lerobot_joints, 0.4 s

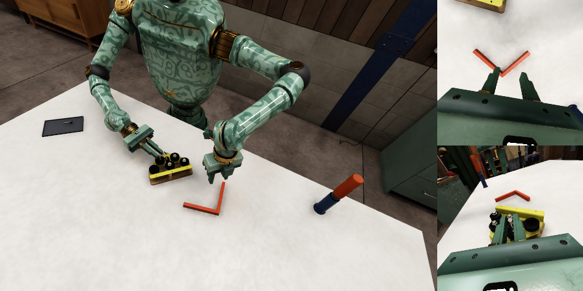R joints 57 10 -73 79 -76 26 -74, 489 178 77, 10 97 -21, 99 -11 -1, 14. L joints 125 67 -126 95 -108 89 -133, 497 435 133, 0 0 -100, -76 65 0, 43. Torso joints 252. Base. Camera 852 522 711, -63 -19 -75, -44 89 14
{"right_j1.pos": 56.7, "right_j2.pos": 10.4, "right_j3.pos": -73.3, "right_j4.pos": 79.3, "right_j5.pos": -76.3, "right_j6.pos": 26.3, "right_j7.pos": -73.7, "right_grip.pos": 12, "left_j1.pos": 125.1, "left_j2.pos": 67.2, "left_j3.pos": -126.4, "left_j4.pos": 94.8, "left_j5.pos": -108.2, "left_j6.pos": 89.4, "left_j7.pos": -133.4, "left_grip.pos": 39, "t1.pos": 251.8, "forward.pos": 0.0, "left.pos": 0.0, "turn_left.pos": 0.0}

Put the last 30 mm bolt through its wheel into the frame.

{"right_j1.pos": 56.5, "right_j2.pos": 9.9, "right_j3.pos": -73.0, "right_j4.pos": 78.7, "right_j5.pos": -76.2, "right_j6.pos": 26.5, "right_j7.pos": -74.3, "right_grip.pos": 0, "left_j1.pos": 125.1, "left_j2.pos": 67.3, "left_j3.pos": -126.3, "left_j4.pos": 94.7, "left_j5.pos": -108.1, "left_j6.pos": 89.3, "left_j7.pos": -133.4, "left_grip.pos": 39, "t1.pos": 251.8, "forward.pos": 0.0, "left.pos": 0.0, "turn_left.pos": 0.0}
